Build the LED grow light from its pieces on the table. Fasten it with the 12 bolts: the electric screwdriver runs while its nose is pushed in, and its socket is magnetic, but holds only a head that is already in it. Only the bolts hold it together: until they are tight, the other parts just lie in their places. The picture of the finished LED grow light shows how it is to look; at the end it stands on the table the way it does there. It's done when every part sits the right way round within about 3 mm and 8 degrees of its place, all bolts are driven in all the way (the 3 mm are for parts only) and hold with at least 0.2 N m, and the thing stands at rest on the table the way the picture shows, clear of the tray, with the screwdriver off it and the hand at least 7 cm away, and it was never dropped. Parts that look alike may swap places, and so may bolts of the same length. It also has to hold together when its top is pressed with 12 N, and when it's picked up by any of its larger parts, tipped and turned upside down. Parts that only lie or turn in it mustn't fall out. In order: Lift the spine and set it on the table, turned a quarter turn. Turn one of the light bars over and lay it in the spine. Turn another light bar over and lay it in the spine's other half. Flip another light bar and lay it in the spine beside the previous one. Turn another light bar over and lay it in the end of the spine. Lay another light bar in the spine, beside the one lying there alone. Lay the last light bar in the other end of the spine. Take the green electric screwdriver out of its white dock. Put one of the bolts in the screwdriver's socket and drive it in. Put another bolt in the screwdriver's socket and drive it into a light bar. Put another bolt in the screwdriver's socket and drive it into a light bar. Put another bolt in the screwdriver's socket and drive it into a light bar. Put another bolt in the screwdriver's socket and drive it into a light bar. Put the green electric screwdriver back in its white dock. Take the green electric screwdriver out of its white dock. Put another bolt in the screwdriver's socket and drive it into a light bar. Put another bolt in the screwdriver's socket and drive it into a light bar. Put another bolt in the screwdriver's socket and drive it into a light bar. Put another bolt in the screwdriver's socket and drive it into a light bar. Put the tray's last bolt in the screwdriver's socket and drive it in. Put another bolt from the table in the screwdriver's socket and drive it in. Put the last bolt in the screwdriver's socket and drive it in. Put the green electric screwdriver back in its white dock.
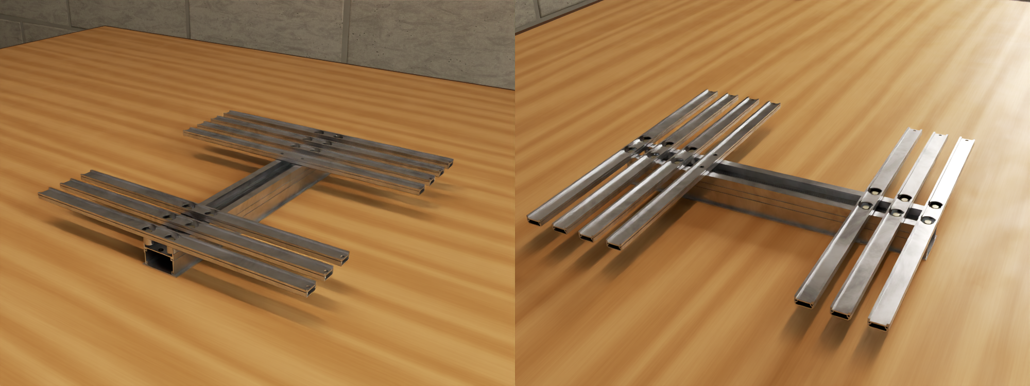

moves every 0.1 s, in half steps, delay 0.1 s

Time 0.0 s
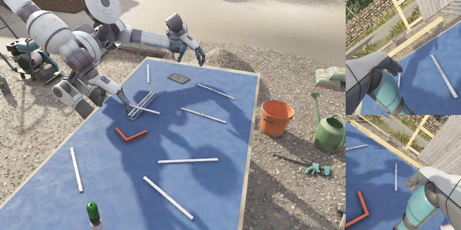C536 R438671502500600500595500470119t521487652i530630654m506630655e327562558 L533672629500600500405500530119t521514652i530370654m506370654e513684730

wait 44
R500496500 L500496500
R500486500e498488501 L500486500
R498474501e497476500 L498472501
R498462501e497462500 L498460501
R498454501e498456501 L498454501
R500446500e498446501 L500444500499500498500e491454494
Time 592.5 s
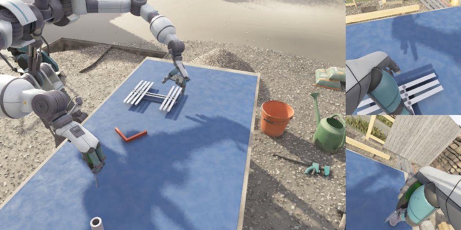C536 R437669416507600494580490441022t522536653i534579654m509579654e300616463 L508710617451582471415462536085t521514652i522370653m508445593e445613726

R492480611507484507500
R492484611507484507500t503526491
R491484609507484507500
R493484609504484507500
R493480609504484507500
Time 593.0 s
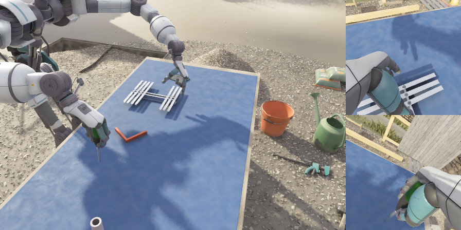C536 R435665443502600498588497452022t522536653i534579654m509579654e295614463 L508710616451582471415462536085t521514652i522370653m508445593e445613726

R492480611504482504500
R492482611504482501500e492490500
R492482611501480501500
R492480611501480501500
R493482612501480501500
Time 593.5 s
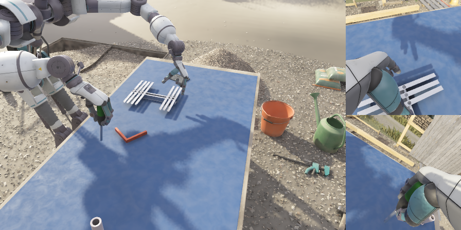C536 R432660471501600499594499467022t522536653i534579654m509579654e293612463 L508710617451583471415462536085t521514652i522370653m508445593e445613726

R493484612503480500500
R495484611503480500500
R493484609501480501500e518498498
R493482609501480501500
R495482608501480501500
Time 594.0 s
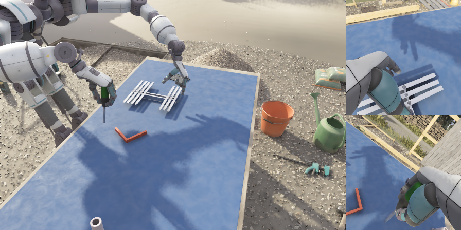C536 R430657499501600499599499483022t522536653i534579654m509579654e296612463 L508711616451583471415462536085t521514652i522370653m508445593e445613726

R494484596503484500500
R494488579501486501500
R495492558501490501500
R497492538501492501500
R498496520
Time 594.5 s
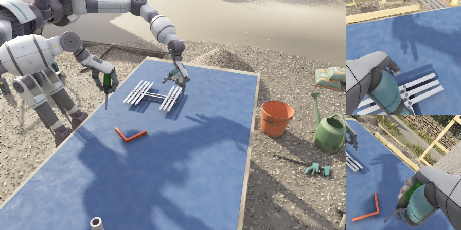C536 R429654517500600500600500494022t522536653i534579654m509579654e302614463 L508710617451583471415462536085t521514652i522370653m508445593e445613726

hold
hold
hold
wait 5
B500503500
B500508500
